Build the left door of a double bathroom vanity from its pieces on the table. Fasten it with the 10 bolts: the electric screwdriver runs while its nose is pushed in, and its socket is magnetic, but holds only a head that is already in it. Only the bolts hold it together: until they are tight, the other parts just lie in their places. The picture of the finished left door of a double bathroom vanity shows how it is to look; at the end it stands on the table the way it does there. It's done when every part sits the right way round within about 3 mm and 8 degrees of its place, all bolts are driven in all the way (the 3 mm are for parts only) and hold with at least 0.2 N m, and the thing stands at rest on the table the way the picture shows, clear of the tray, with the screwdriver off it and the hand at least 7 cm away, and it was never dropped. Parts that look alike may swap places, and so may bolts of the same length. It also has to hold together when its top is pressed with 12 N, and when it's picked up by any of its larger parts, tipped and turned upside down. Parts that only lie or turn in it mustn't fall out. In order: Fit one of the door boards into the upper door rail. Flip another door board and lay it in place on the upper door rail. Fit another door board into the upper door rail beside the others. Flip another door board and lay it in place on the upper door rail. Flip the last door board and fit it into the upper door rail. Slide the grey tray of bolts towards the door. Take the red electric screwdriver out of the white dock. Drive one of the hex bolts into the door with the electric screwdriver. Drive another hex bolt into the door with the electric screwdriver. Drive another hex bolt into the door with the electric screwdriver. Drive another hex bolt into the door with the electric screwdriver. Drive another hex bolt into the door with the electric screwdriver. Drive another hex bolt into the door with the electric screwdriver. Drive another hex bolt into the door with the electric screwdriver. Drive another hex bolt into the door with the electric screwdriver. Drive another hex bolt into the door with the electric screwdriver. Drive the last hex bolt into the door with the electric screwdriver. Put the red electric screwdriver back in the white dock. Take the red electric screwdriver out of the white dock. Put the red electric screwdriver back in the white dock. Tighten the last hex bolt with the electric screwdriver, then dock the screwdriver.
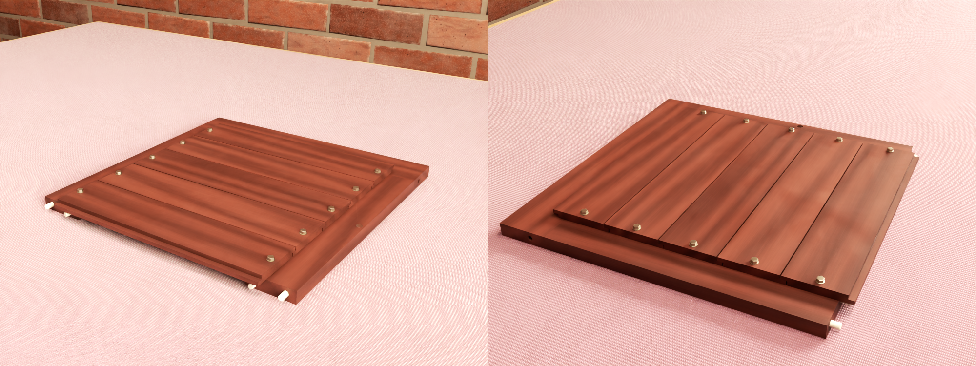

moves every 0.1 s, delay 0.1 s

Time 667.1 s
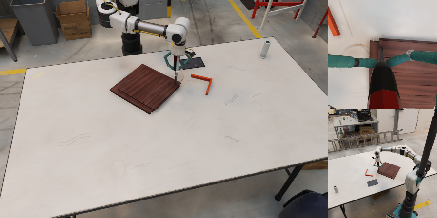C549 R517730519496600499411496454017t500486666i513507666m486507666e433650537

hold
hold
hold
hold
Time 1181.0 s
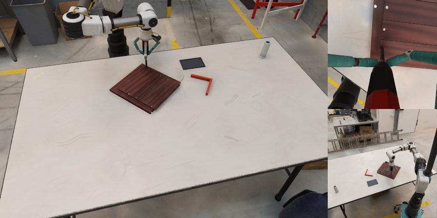C549 R473728553495600501414496449017t500485666i513507666m486508666e399650512

hold
hold
hold
hold
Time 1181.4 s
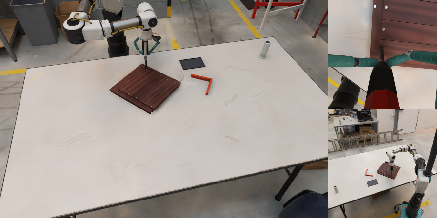C549 R473728552496600501414497450017t500485666i513507666m486507667e398656512

Ri488492492
hold
hold
hold
Ri487493492
hold
hold
hold
hold
hold
Rm515489489
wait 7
R499499501
R499501501
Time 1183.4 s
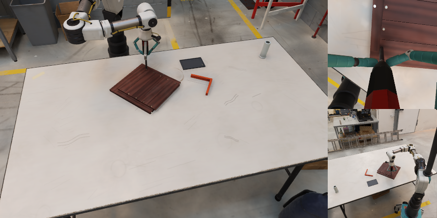C549 R473728552495600501414497450017t500485666i513506666m486507667e398656512

R499504501
R499506501
R499507501
Ri488493492
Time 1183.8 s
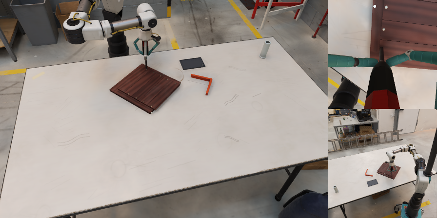C549 R473729552496600501414497450017t500485666i513506666m486507666e398656512

hold
hold
R499504501
hold
